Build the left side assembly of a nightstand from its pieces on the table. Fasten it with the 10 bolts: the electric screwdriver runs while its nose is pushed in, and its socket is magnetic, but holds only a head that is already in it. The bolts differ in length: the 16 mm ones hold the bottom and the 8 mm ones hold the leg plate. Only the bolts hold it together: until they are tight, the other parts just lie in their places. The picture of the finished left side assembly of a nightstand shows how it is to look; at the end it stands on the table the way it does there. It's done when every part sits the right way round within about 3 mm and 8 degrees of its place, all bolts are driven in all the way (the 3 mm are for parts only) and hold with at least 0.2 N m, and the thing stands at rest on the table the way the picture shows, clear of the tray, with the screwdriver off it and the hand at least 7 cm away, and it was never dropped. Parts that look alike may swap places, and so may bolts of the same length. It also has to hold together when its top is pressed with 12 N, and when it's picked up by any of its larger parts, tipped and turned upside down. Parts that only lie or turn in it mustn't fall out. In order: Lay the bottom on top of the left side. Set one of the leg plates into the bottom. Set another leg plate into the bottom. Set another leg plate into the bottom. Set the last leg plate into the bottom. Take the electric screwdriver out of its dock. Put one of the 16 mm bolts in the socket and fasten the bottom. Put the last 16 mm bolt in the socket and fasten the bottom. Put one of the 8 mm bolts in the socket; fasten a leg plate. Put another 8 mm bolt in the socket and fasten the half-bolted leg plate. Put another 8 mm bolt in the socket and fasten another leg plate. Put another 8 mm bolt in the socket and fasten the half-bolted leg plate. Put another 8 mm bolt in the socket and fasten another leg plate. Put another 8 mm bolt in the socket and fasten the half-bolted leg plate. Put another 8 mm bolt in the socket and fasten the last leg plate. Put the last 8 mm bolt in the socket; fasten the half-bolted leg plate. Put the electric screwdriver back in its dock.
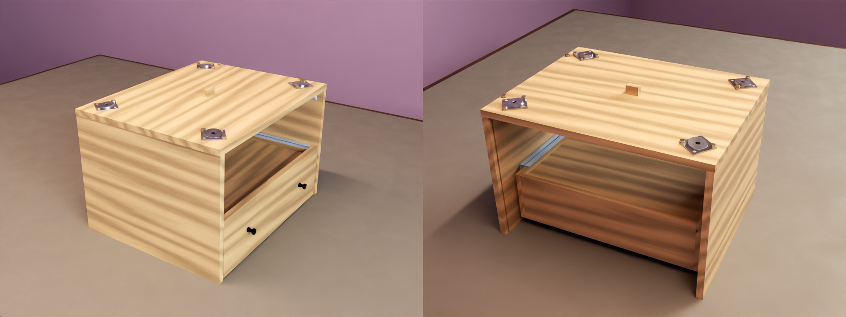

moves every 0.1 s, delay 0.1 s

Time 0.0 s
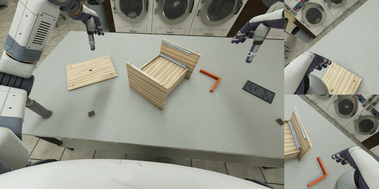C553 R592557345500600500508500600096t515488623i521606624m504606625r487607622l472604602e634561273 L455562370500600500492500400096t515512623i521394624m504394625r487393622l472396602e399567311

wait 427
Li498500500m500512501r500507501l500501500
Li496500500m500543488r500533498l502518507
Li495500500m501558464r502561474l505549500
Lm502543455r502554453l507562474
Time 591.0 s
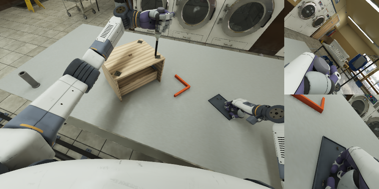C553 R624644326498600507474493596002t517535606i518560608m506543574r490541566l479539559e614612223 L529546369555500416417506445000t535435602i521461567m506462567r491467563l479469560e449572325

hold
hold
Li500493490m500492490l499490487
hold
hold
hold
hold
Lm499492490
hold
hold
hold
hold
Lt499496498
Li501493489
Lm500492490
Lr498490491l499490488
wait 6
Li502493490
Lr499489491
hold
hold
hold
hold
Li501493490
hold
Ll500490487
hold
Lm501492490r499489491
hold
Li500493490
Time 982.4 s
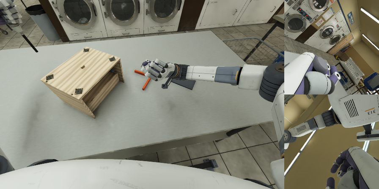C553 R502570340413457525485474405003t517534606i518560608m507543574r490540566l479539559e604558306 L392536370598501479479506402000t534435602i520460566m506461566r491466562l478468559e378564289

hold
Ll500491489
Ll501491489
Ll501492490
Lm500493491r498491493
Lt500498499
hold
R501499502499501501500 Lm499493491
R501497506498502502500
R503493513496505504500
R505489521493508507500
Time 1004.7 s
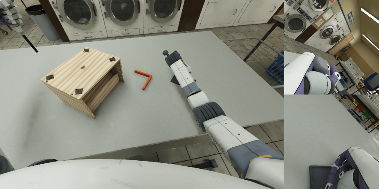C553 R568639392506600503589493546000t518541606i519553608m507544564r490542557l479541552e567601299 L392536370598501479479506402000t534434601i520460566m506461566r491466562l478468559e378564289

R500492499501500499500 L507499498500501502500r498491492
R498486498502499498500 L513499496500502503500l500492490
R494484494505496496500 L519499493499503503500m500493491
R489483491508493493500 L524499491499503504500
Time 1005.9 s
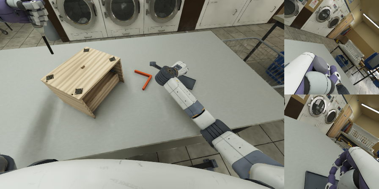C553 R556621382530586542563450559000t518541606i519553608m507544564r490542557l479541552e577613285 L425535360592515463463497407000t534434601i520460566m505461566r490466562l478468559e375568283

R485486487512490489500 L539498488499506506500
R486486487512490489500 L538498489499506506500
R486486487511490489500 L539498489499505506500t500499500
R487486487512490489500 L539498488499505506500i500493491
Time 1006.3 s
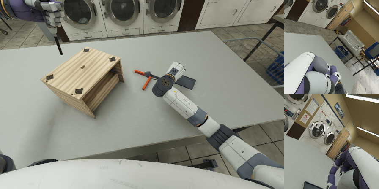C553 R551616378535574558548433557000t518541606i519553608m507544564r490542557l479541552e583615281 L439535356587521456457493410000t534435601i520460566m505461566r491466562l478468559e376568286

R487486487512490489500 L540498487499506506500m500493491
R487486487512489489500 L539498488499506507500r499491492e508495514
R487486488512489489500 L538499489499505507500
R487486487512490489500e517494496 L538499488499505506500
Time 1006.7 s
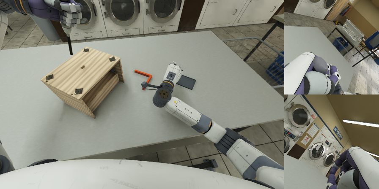C553 R545608373535554576525416548000t518541606i519553608m507544564r490542557l479541552e589615277 L457535350581528448450486414000t535435602i520460566m505461566r491466562l478468559e380567291

R487486487512490489500 L539498487499505506500
R488486488512490489500 L538498488499505506500t499498499i501493491
R488487488512489489500 L539498488499505507500l500492491
R487486488512489489500 L539498488499506507500m501493491
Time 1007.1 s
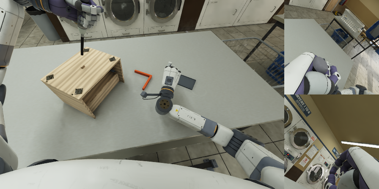C553 R539602368530535589504406535000t518541606i519553608m507544564r490542557l479541552e596612276 L473535345574533442445480419000t534435602i520460566m505461566r491466562l478468559e385566298

R488486488512489489500 L540498488499506506500t500498499
R488486489512490489500 L540498489499505506500
R488486489512490490500 L539499489499505506500r498491493
R487485488512490490500 L538499488499505506500
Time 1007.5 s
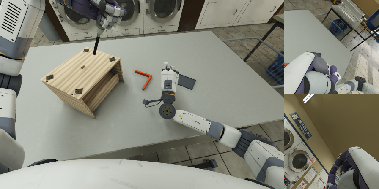C553 R534596364522517596487403520000t518541606i519553608m507544564r490542557l479541552e602609275 L487534340567538436441475423000t535435602i520460566m506461566r491466562l478467559e394563307

R488485488512489489500 L538499488499505506500i501494491
R488486489512489489500 L538498488499505506500t499498498m500493491e526486519
R489486490512490489500e514483506 L539498488499506506500
R489485490512490489500 L539498488499506506500r499491492
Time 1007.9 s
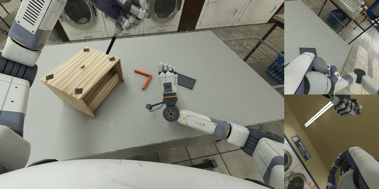C553 R527588359506495600469405497000t518541606i519553608m507544564r490542557l479541552e607604275 L505534334557542429437467430000t534435602i520460566m506461566r490466562l478467559e405559316

R489485490511489489500 L539498488499505506500m499493491
R488486489511489489500 L539499487499505507500
R489485489512489489500 L540498487499505507500l500493490
R489485490512489489500 L540499488499505506500
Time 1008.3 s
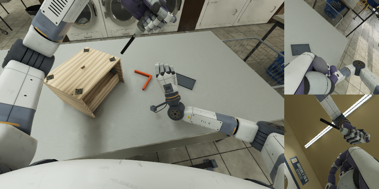C553 R522582354489479597456413476000t518541606i519553608m507544564r490542557l479541552e612598278 L521534329547544424435460436000t534435601i520460566m505461566r490466562l478467559e418554323

R489485490512490489500 L540499489499505506500r500491492
R488485490512490489500 L539500489500505506500
R488485490512489489500 L539499488500506506500
R488484491512489489500 L538499488499505506500
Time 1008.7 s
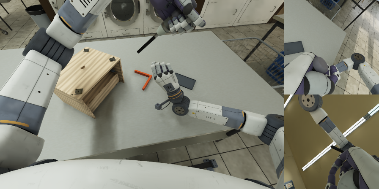C553 R516575349471466589448427455000t518541606i519553608m507544564r490542557l479541552e616591281 L537534324537547420433453442000t534435601i520460566m505461566r491466561l478468559e435548327

R488484491512489489500 L536500488499505506500t500498499
R489484491512490489500 L531502490500504505500m500493491
R490485491511491489500 L522505492500504504500r499490493
R491488492509492491500 L512507495500503503500
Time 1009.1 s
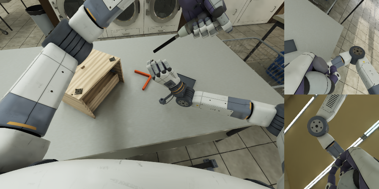C553 R511568345453457577446445436000t518541606i519553608m507544564r490542557l479541552e618582285 L551535320528547416433447448000t535435602i520460566m505461566r491466561l478468559e451543328

R492491495506494494500 L502509498
R495494497504496496500 L495509501500500501500e493503501
Re500494503 L491509502
R499499499 L491508501501500501500l501492491e490504501
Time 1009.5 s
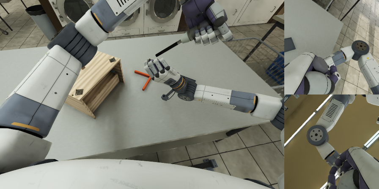C553 R508566343444456570447455428000t518541606i519553608m507544564r490542557l479541552e618576288 L552539319525547415433445450000t535435602i520460566m505461566r491466562l478468559e454545328

Re501504501 L492508501m501493491
L494503501e492500500
hold
Rt501504498 L499498501
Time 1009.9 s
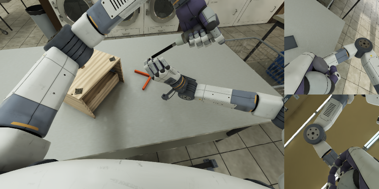C553 R508565343443456569447455428000t518541606i519553608m507544564r490542557l479541552e618575289 L549541320525548416433445449000t535435602i520460566m506461566r491466562l478467559e450546328

hold
hold
R500500500 Lm500493491r498491492
hold
Lt499498499m499493491l500492490
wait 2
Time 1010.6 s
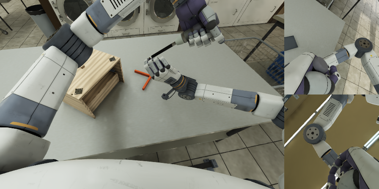C553 R508565343443455569447455428000t518541606i519553608m507544564r490542557l479541552e619574289 L549541320525548416433445450000t534435602i520460566m505461566r490466562l478467559e450546328

hold
Lr499491492
hold
hold
hold
hold
Lr500491492
hold
hold
Lm500493491
hold
hold
Lr499490493
hold
Ll500492491
hold
hold
Lm501493491
hold
Li501494491
hold
hold
Lm500493491
Lr498491492
hold
Lm499493491
hold
Lr499491492
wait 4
Ll499493490
hold
Lr500491492
L497498497498504500500m500493491
L495497494495508501500
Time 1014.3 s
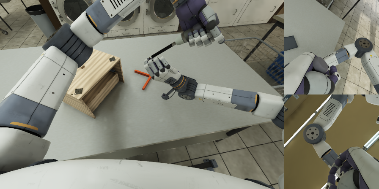C553 R508565343443455569447455428000t518541606i519553608m507544564r490542557l479541552e619574289 L549541320525548416433445450000t534435602i520460566m505461566r490466561l477468559e450546328

L494496494493510502500l500492491
L494496495494510502500
L494496495494509501500
L494496495494509501500l501492490
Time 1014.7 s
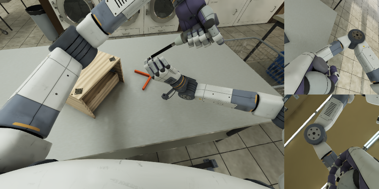C553 R508565343443455569447455428000t518541606i519553608m507544564r490542557l479541552e618574289 L545539317512539409428440465000t534435602i521460566m505461566r491466561l477468559e453547328

L493496495494509502500
L493495495493511502500m501493491e509497499
L495496496494509501500
Lr499490493
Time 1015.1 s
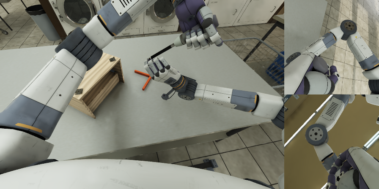C553 R508566343443456569447455428000t518541606i519553608m507544564r490542557l479541552e618575289 L542538315498529404425436482000t534435602i521460566m506461566r491466561l478468559e457548327

L499500500
hold
Lm500493491
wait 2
Lt499498498m499493491r498491492
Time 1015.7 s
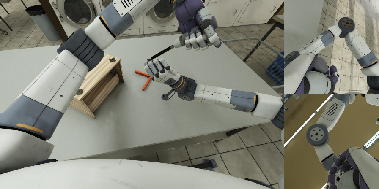C553 R508566343443455569447455428000t518541606i519553608m507544564r490542557l479541552e618575289 L542538315496528404425436484000t534435601i521460566m505461566r490466562l478468559e458548327

hold
Li500493491l500492491
hold
Lt500498499
hold
hold
hold
hold
Li501494491
Lr500490493
Lm501493491
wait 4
Lt499498499r499491492
L498501500
L496502500i501493491m500493491e493496501
hold
L497500501e493493501
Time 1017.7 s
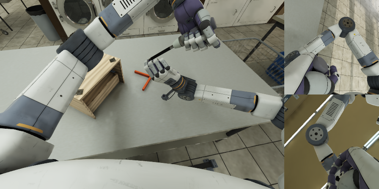C553 R508566343443455569447455428000t518541606i519553608m507544564r490542557l479541552e618575289 L541539315496528404425436484000t534435602i520460566m506461566r491466562l478467559e457549327

L498501500m499493491
Lr498491492
L500501500
Lt500498499
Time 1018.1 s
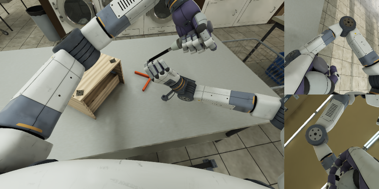C553 R508568343443455569447455428000t518541606i519553608m507544564r490542557l479541552e618576289 L540541315496528404425436484000t534435602i520460566m505461566r491466562l478467559e455548328

R500499500497503501500 L499500500
R499499499495505502500 L499500500
R499500499494506502500
R500500499495505501500
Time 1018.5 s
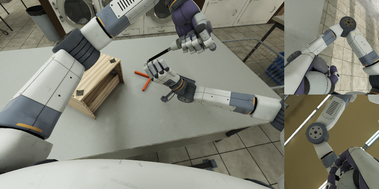C553 R508567343446457573445452432000t518541606i519553608m507544564r490542557l479541552e618577287 L540541315496528404425436484000t535435602i520460566m505461566r490466561l478467559e455548328

R500500500500500500500 Lm500493491r500490493
R500500500505495498500
R500500501508492497500 L499500500l500493490
R501500501509491497500
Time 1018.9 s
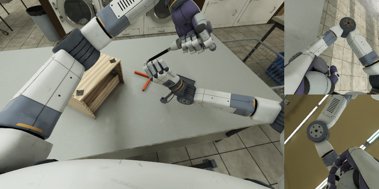C553 R508567343447458574444452432000t519541606i519553608m507544564r490542557l479541552e618577287 L540541315496528404425436484000t535435602i520460566m505461566r491466562l478467559e455549328

R500500501508492498500 Lr499491492
R500499501506495498500 Lm501493491
R500500500501499500500 L499500500
R500500499497503501500
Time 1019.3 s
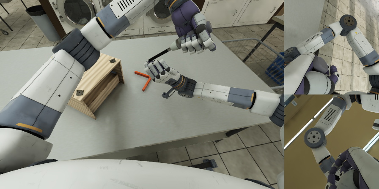C553 R508567343438453563451461422000t519541606i519553608m507544564r490542557l479541552e617573291 L540541315496528404425436484000t535435602i520460566m505461566r491466562l478468558e455549328

hold
L500499500
L501499500
L502498500m500493491
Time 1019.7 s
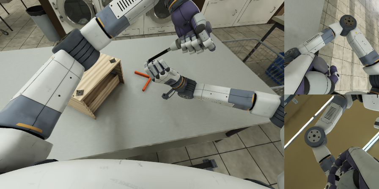C553 R508567343440454565449459424000t519541606i519553608m507544564r490542557l479541552e617574290 L540541315496528404425436484000t535435602i520460566m506461566r491466562l478468559e455549328

L504496499l501493491
L505495498m499493491
L505495498r498491493
Rt499503499i500496498 L504496498
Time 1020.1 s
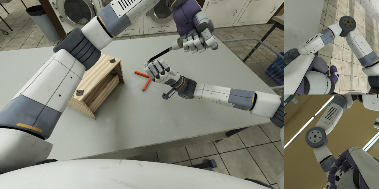C553 R508567343440454565449459424000t519542605i519553608m507544564r490542557l479541552e618574290 L541540315496528404425436484000t535435602i520460566m506461566r491466562l478468559e456548328

hold
Ri501496498 L499500500t499498498l500491490
hold
hold
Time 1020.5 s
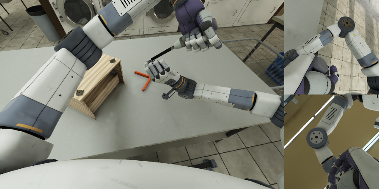C553 R508567343440454565449459424000t518541606i519553608m507544564r490542557l479541552e617574290 L542539314496528404425436484000t535435602i520460566m505461566r490466562l478468559e457547327

Lt499498499r499491492
hold
Rt500504498
hold
Lm500493491r500490493
hold
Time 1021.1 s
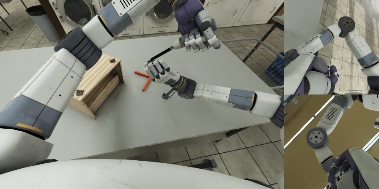C553 R508567343440454565449459424000t518541606i519552608m507544564r490542557l479541552e618574290 L542539314496528404425436484000t534435602i520460566m505461566r491466562l478468559e457547327

hold
hold
hold
Lm501493491r499491492
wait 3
Lt500498499
Lm500493491
hold
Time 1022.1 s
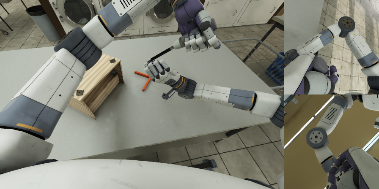C553 R508567343440454565449459424000t518541606i519552608m507544564r490542557l479541552e617574290 L542539314496528404425436484000t534435602i520460566m506461566r491466562l478468559e457547327

hold
hold
Lm499493491r498491493
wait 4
Lt499498499
hold
Lr499491492
hold
Lm500493491
hold
Lr500490493l500490491
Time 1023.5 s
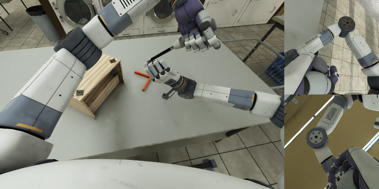C553 R508567343440454565449459424000t518541606i519552608m507544564r490542557l479541552e617574290 L542539314496528404425436484000t534435602i520460566m505461566r490466561l478468559e457547327

hold
hold
Lm501493491r499491492l499491490
hold
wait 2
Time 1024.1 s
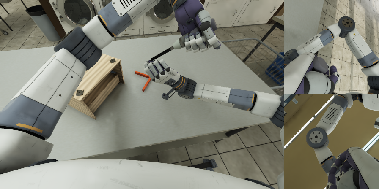C553 R508567343440454565449459424000t518541606i519552608m507544564r490542557l479541552e617574290 L542539314496528404425436484000t534435602i520460566m506461566r491466562l478467559e457547327

hold
hold
Lm500493491
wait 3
Lm499493491
Ll500491489
hold
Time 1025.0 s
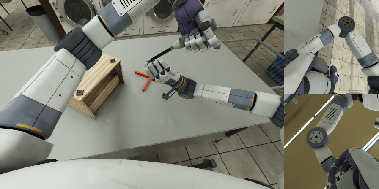C553 R508567343440454565449459424000t518541606i519552608m507544564r490542557l479541552e617574290 L542539314496528404425436484000t534435602i520460566m506461566r491466562l477467559e457547327

hold
hold
Lt499498498
hold
Lr498491492
hold
Lt500498499m500493491
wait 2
Lm501493491r499491492
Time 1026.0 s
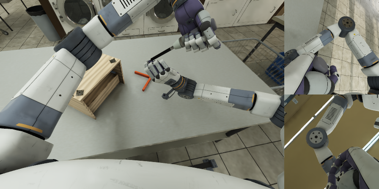C553 R508567343440454565449459424000t518541606i519552608m507544564r490542557l479541552e617574290 L542539314496528404425436484000t535435602i520460566m505461566r490466561l478467558e457547327

hold
hold
hold
Lr500490493
hold
hold
Lm500493491
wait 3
Lm499493491
hold
Lr498491492
hold
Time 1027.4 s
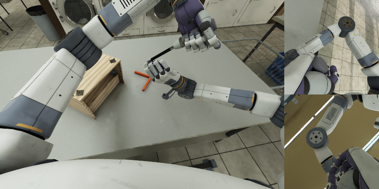C553 R508567343440454565449459424000t518541606i519552608m507544564r490542557l479541552e617574290 L542539314496528404425436484000t535435602i520460566m505461566r491466562l478467559e457547327

hold
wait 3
Lm500493491
L501499500t499498499
R503502497t500502498i500498498m500500501r500500501 L503496499r500491492
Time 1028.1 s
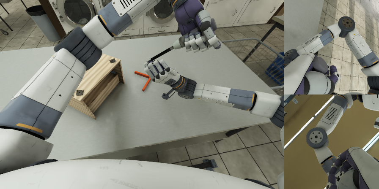C553 R508567343440454565449459424000t518541606i519552608m507544564r490542557l479541552e617574290 L542539314496528404425436484000t535435602i520460566m505461566r490466561l478467558e457547327

R506505493t500498499i500502499m500499505r500499504l500499501 L506492499
R509506490t500494500i499506500m500499509l501498506 L502490507501497497500
R509506489t500493501i499507501r500499507l500499504 L494491519502492493500m501493491
R506505493l500499503 L482494532503488490500
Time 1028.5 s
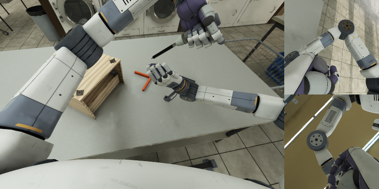C553 R511569340440454565449459424000t518538605i519556607m507543571r490541561l479540555e619575288 L543536316500529404424438482000t534435602i520460566m505461566r491466561l478467558e457546327

Rm499500502r500499504l500500502 L473496540503486488500
L470499544503486488500
Rm500500501l500500502 L470499544503486487500
L472499544503485487500e466512497
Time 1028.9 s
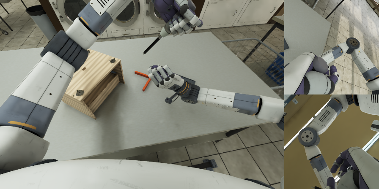C553 R512570338440454565449459424002t518535606i518560608m506543573r490540566l479540558e621575286 L535535330520530407420450467000t534435602i520460566m506461566r491466561l478467558e445550328

L472499543503485487500
L472498543503485488500m500493491
L472498543503485488500
L472499543503485488500r499490493
